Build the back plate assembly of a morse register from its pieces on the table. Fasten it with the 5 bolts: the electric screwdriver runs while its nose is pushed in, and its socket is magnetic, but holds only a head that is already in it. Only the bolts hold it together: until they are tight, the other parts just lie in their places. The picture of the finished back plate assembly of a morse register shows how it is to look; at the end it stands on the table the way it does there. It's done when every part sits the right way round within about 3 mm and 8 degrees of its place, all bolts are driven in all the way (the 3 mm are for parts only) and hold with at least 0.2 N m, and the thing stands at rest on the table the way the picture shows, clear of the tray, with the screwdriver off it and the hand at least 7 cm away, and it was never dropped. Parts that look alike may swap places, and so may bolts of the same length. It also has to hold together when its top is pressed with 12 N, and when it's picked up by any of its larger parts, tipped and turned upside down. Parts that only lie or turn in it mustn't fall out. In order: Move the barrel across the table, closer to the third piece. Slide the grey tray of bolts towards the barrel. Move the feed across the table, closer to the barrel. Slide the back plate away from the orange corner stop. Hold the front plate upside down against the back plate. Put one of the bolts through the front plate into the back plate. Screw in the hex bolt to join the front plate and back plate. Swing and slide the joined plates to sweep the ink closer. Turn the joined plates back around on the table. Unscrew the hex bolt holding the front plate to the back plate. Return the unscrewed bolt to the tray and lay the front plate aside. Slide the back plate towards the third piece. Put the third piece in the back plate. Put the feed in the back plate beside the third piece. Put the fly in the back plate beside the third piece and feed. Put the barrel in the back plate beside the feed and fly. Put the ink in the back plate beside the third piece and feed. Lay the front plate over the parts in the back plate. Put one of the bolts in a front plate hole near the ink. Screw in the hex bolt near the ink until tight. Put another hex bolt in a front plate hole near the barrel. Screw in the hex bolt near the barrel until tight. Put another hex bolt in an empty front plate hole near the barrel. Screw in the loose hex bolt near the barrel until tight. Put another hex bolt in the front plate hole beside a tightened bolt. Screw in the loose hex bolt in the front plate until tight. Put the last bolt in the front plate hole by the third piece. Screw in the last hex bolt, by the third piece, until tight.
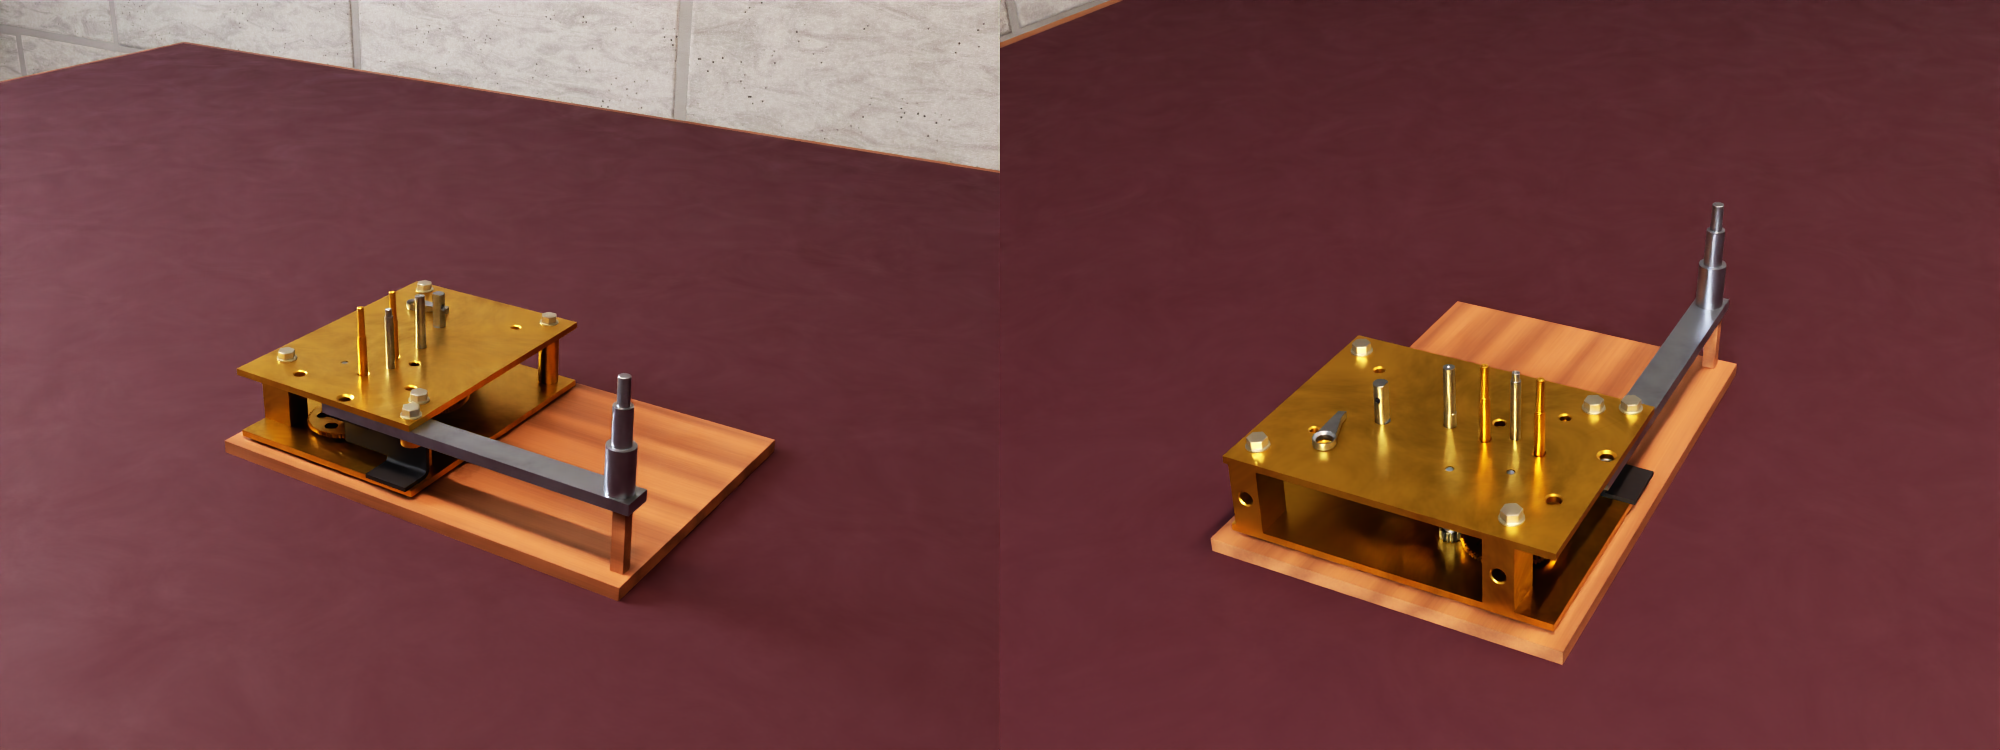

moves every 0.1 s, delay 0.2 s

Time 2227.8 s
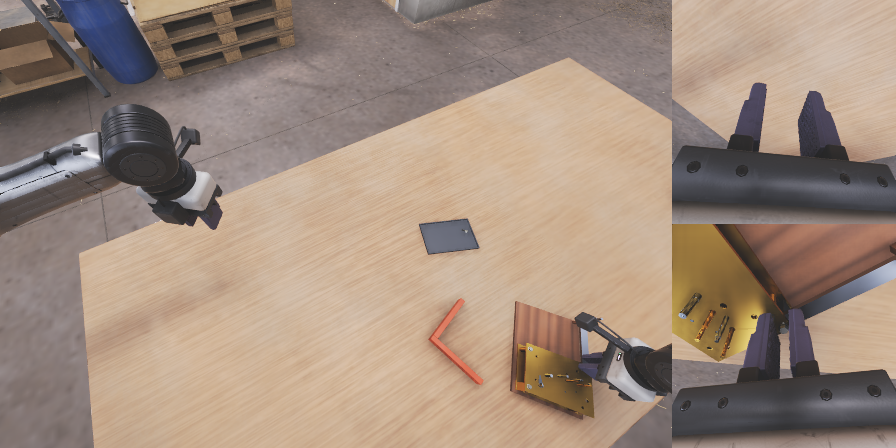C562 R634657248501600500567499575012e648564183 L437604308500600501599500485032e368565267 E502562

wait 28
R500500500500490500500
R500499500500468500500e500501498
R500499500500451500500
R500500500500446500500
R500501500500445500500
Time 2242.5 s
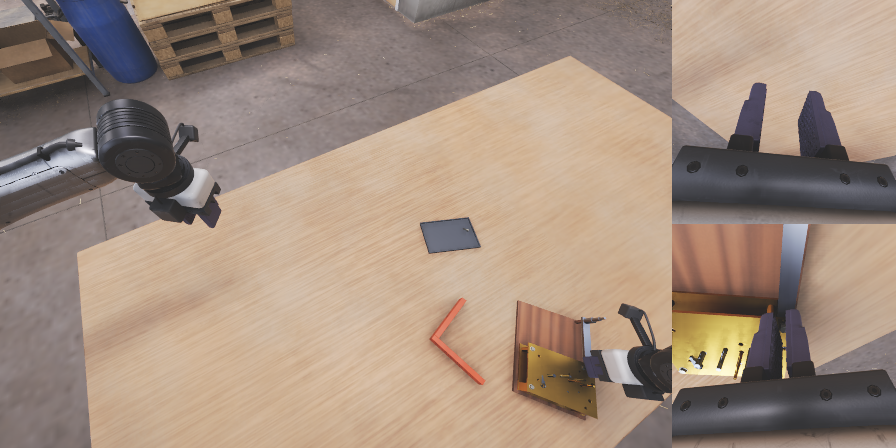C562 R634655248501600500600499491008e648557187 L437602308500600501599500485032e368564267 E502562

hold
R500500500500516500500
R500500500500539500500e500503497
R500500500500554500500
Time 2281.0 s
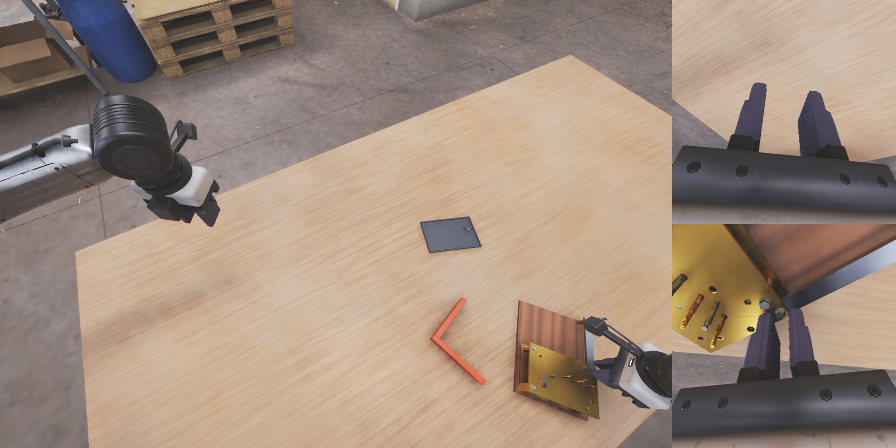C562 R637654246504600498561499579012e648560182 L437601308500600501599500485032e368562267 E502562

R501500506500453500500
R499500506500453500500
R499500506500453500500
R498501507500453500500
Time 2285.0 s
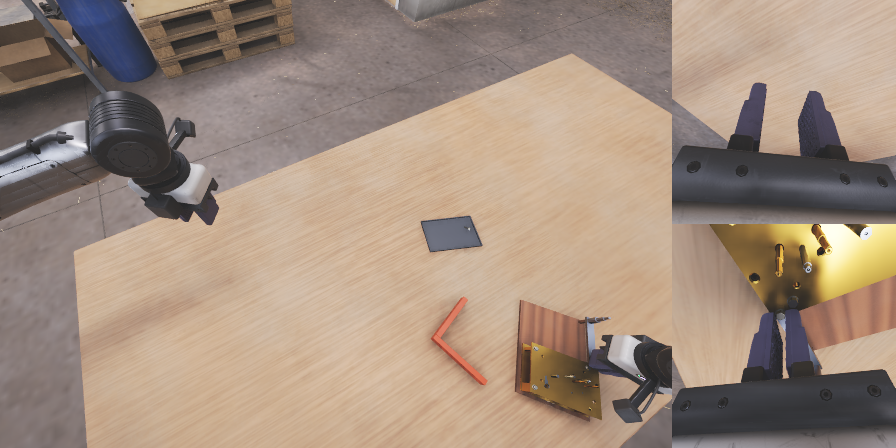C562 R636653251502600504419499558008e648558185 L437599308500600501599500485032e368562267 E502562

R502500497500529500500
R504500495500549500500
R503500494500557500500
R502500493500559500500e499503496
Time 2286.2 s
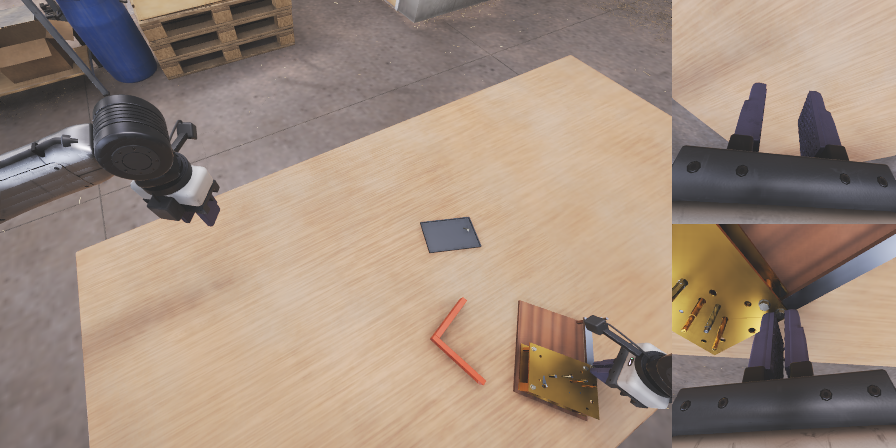C562 R637655246504600498571499570007e648560182 L437601308500600501599500485032e368562267 E502562

R503500503500470500500
R504500506500451500500
R503500507500443500500
R501500508500441500500e500501503
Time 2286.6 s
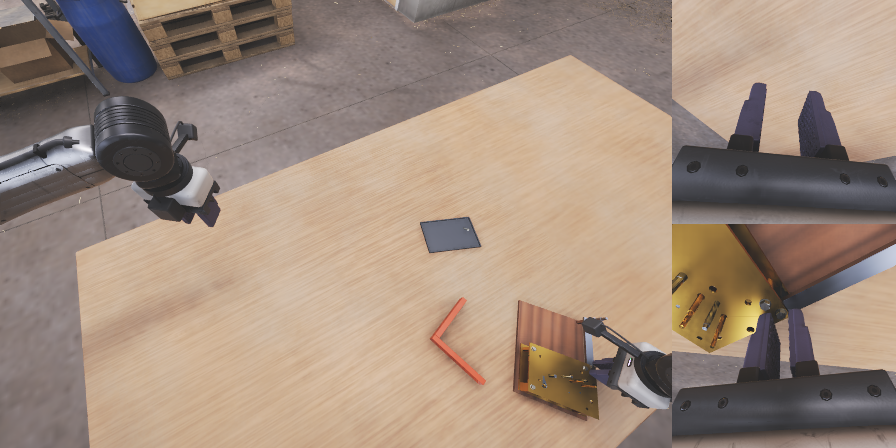C562 R637655246504600498558499582012e648560182 L437601308500600501599500485032e368562267 E502562

R499500508500441500500
R497500508500441500500
R496499507500441500500
R496500506500448500497
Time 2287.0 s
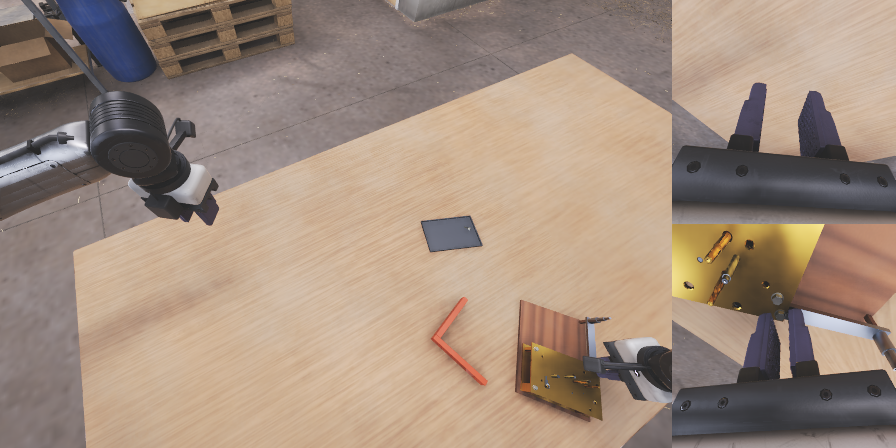C562 R637653249504600502476499597012e648558184 L437599308500600500599500485032e368562267 E502562

R497500503500470500497
R499500501500490500497
R500500500500499500497
R500500500500501500497
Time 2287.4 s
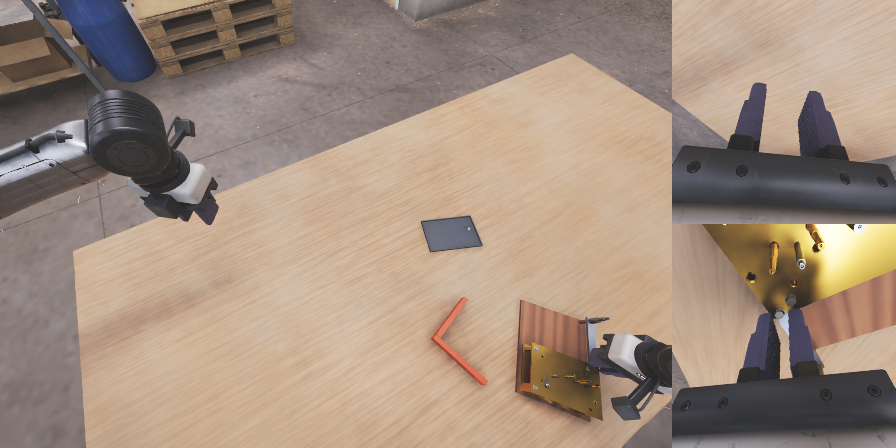C562 R636653251502600505419499559012e648557186 L437599308500600501599500485032e368562267 E502562

R500500500500501500497
hold
hold
R500500499500507500500
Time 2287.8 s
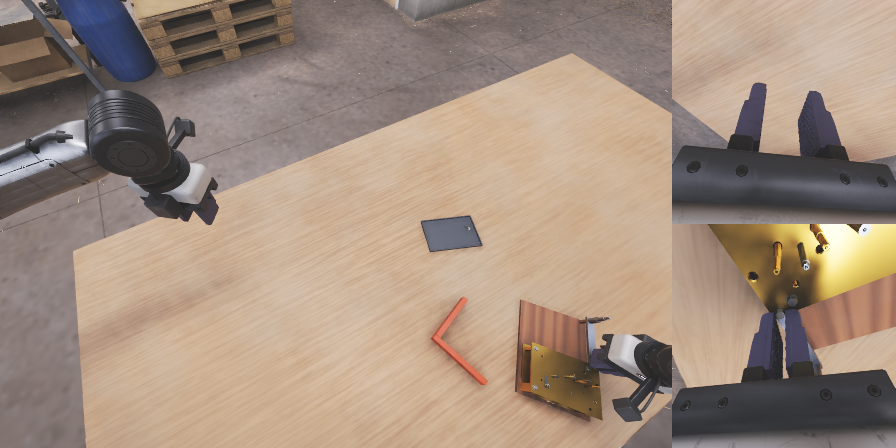C562 R636653251502600505419499559007e648557186 L437599308500600501599500485032e368562267 E502562

R502500497500529500500e500503496
R504501495500549500500
R503501493500557500500
R502501492500559500500
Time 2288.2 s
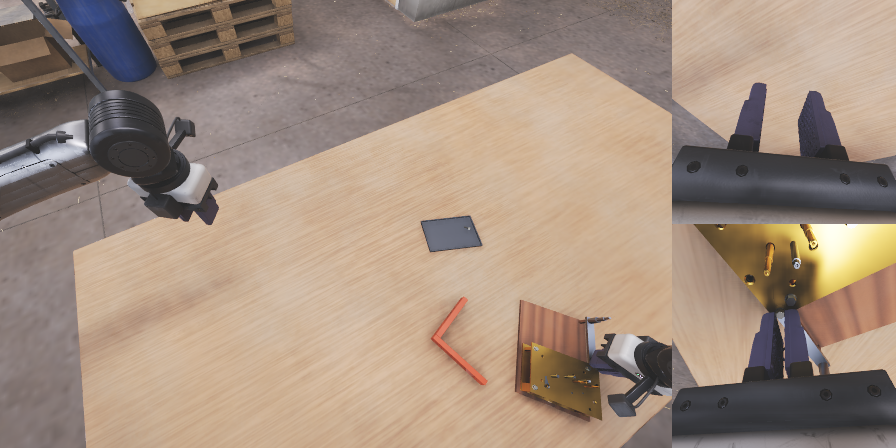C562 R636653251503600504431499572006e648558185 L437600308500600501599500485032e368562267 E502562

R500500492500559500500e499502495
R499500492500559500500
R497500493500559501500
R497500494500552501506
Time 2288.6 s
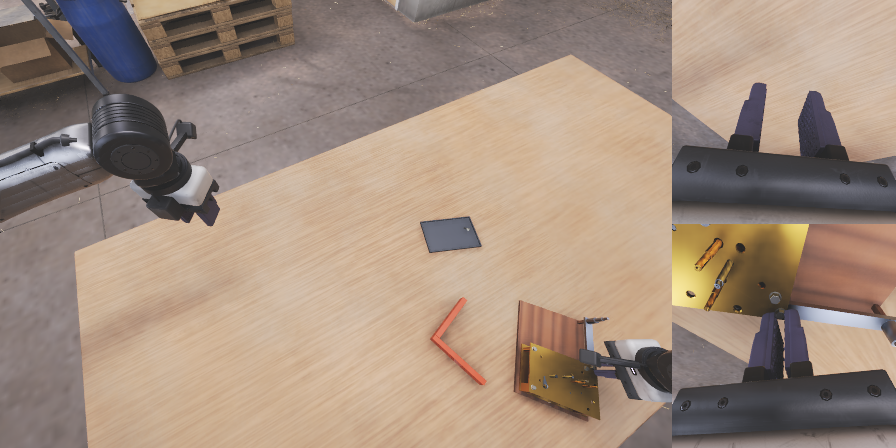C562 R637654248505600501510499600006e648559183 L437600308500600501599500485032e368562267 E502562

R498500497500530500500
hold
hold
R500500500500500500500
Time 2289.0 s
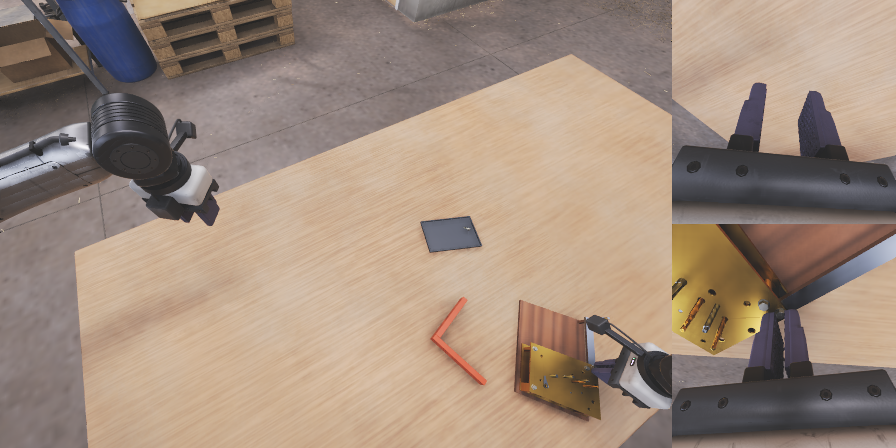C562 R637654245504600498571499570006e648559182 L437600308500600501599500485032e368562267 E502562

hold
hold
hold
hold
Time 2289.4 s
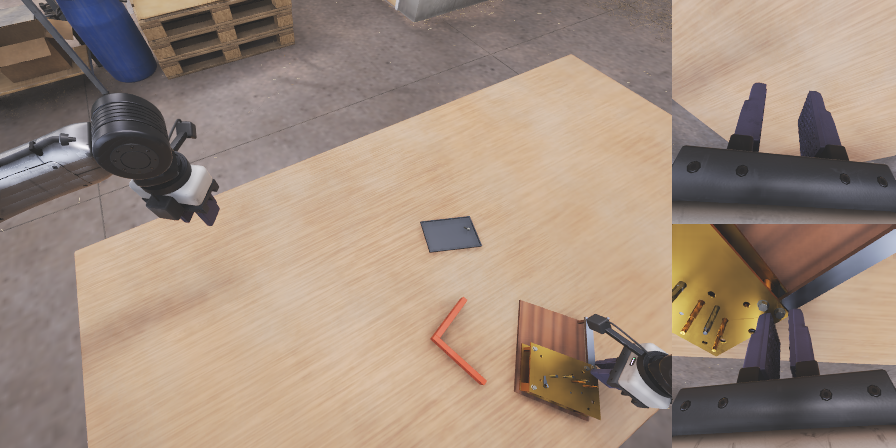C562 R637654245504600497572499569012e648559182 L437600308500600501599500485032e368562267 E502562

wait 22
R501500501500491500500
R502500503500470500500e500502500
R503500506500452500500
R503500507500444500500
R501500507500443500500
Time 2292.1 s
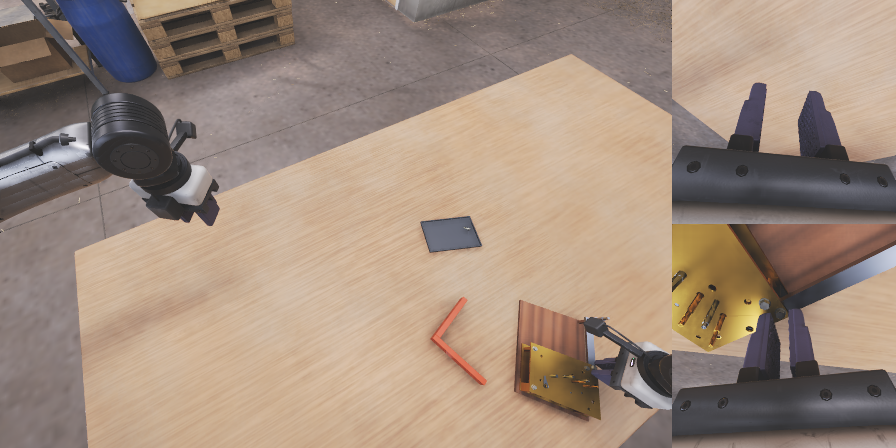C562 R637654246504600498557499582012e648559183 L437600308500600501599500485032e368562267 E502562

R500500508500443500500
R498500507500443500500e501502503
R496500507500444500500
R496500506500452500497
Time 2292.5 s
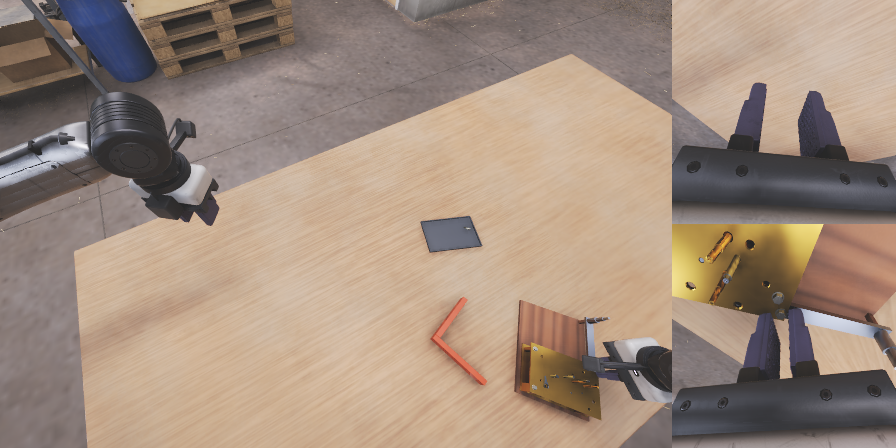C562 R637654249504600502478499597012e648558185 L437600308500600501599500485032e368562267 E502562

R498501502500473500497
R500500500500492500497
R500500499500500500497
R500500500500501500497
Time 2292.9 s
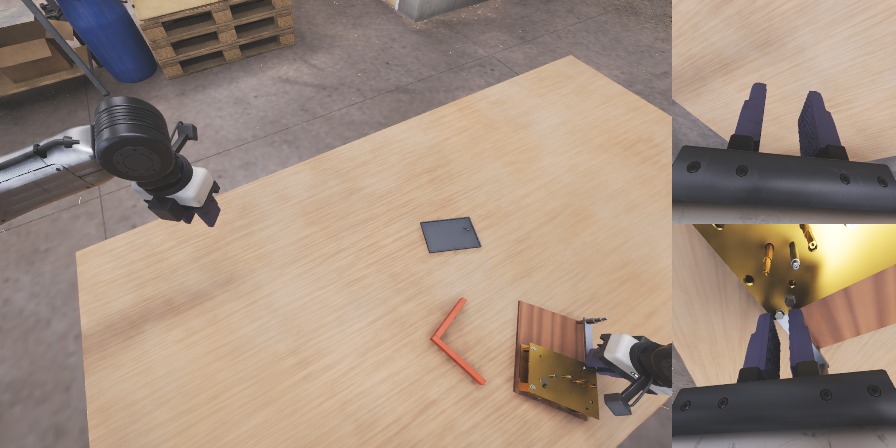C562 R636655251502600504423499564012e648559186 L437601308500600501599500485032e368562267 E502562

hold
hold
hold
R500500500500508500500
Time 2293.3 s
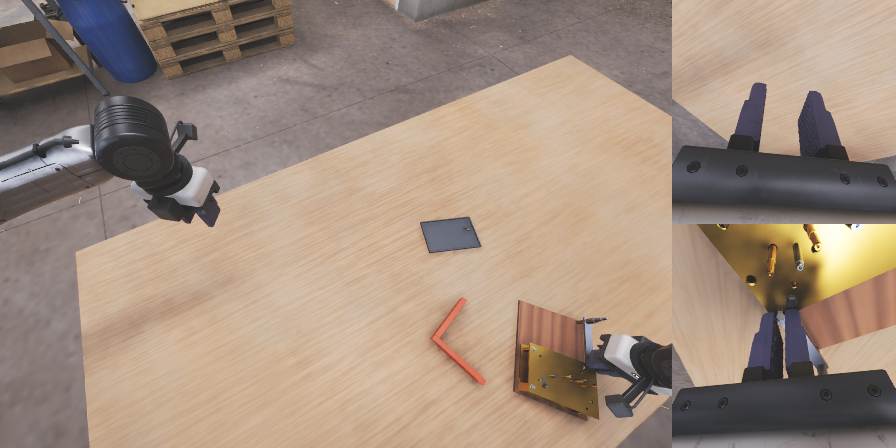C562 R636655251502600504423499564007e648559186 L437601308500600501599500485032e368562267 E502562

R502500497500530500500
R504500495500548500500e499502495
R503500494500555500500
R502500493500557500500
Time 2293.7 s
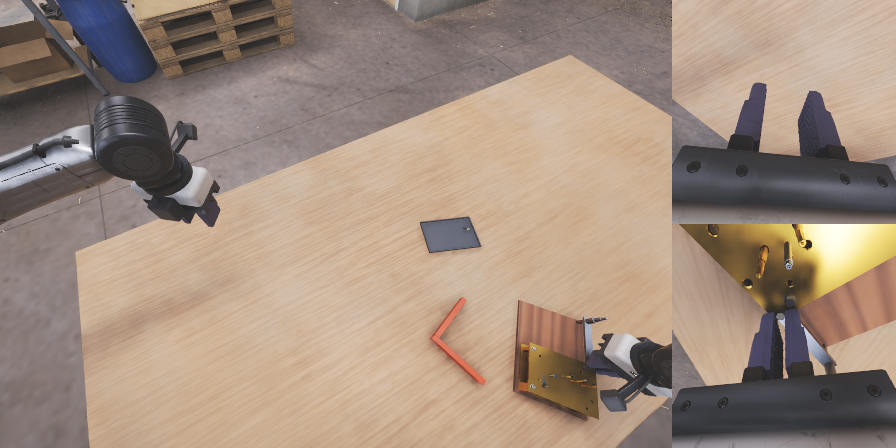C562 R636655250503600503437499577007e648559186 L437601308500600501599500485032e368562267 E502562

R500500492500557500500
R499500492500557500500
R497499493500557500500e499503494
R497499494500548500505
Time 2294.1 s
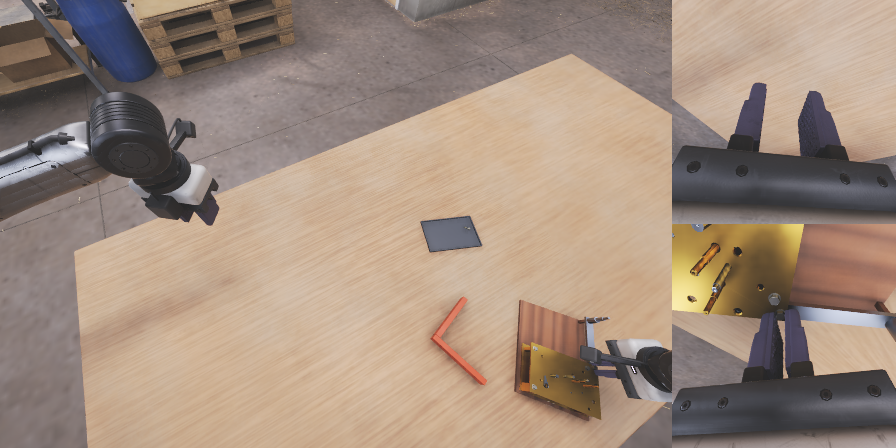C562 R637654248504600500514499599007e648558184 L437600308500600501599500485032e368562267 E502562

R498499497500526500500
R499499498499508500500
hold
R500500501500491500500
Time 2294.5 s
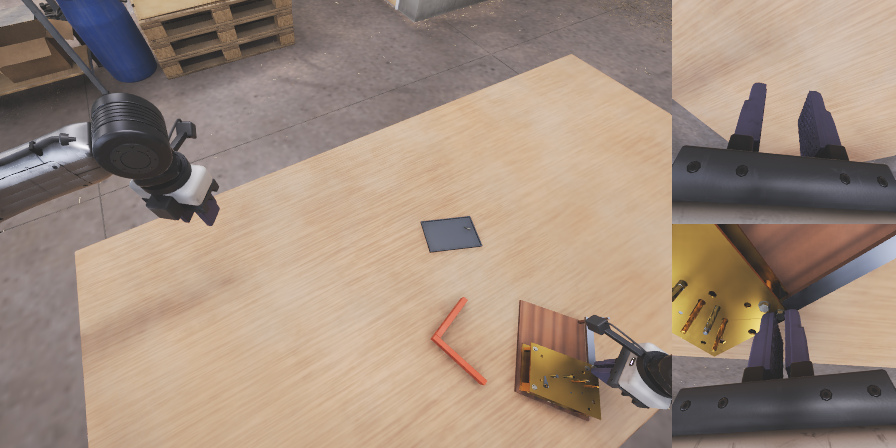C562 R637654245504600498571499570010e648559182 L437600308500600501599500485032e368562267 E502562

R502501504500470500500
R503501506500451500500
R503500507500444500500
R502500507500444500500e500501502
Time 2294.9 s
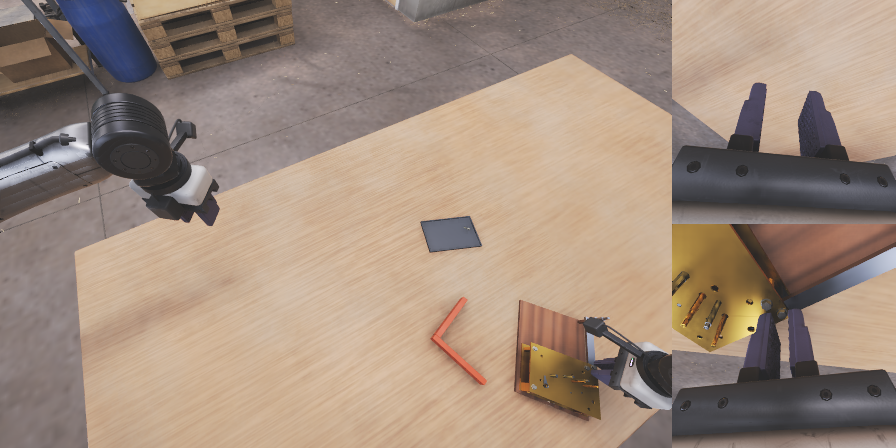C562 R637654246504600498557499582012e648559183 L437600308500600501599500485032e368562267 E502562

R500500507500443500500
R498500507500443500500
R497499506500444500500
R497500505500453500497
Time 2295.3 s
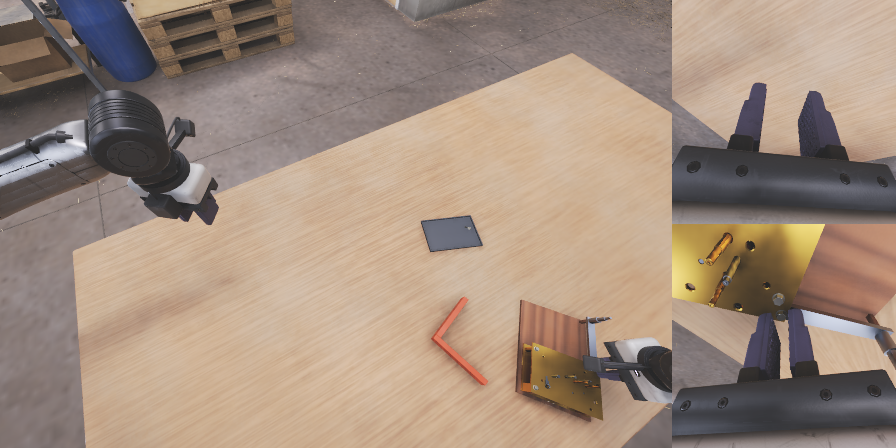C562 R637653249504600502478499597012e648558184 L437599308500600500599500485032e368561267 E502562

R498500503500473500497
R499500501500491500497
R500500500500499500497
R500500500500501500497
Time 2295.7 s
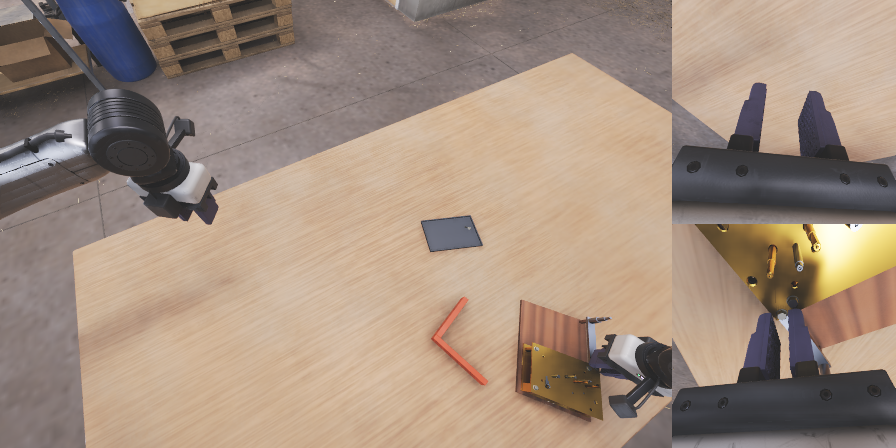C562 R636653251503600504423499564012e648557186 L437599308500600501599500485032e368561267 E502562

hold
hold
hold
R501500499500509500500
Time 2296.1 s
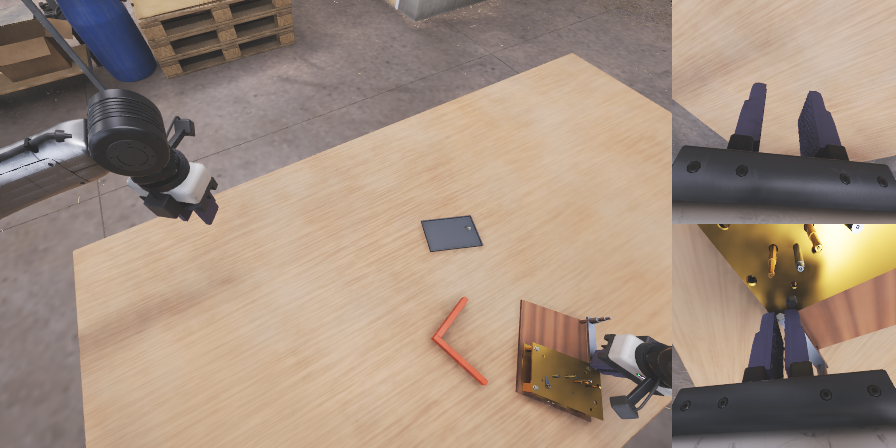C562 R636653251503600504423499564006e648557186 L437599308500600501599500485032e368561267 E502562

R503500496500530500500e500503496
R504500494500548500500
R503500493500555500500
R502500492500556500500
